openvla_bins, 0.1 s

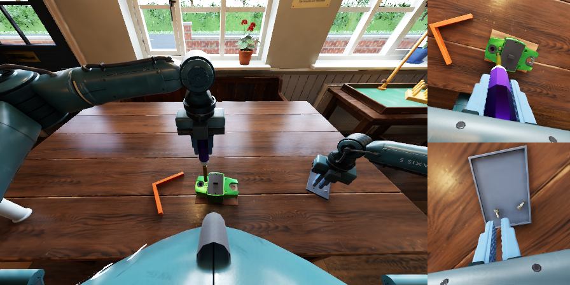R 408 161 555, 0 73 68, 85 36 -39, 10. L -30 20 408, 0 73 68, 100 -2 1, 28. Base. Head 0 43. Camera 541, 0 -73 -68

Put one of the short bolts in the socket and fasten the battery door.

128 129 129 128 129 129 23 128 128 128 128 128 128 3 128 128 128 128 128
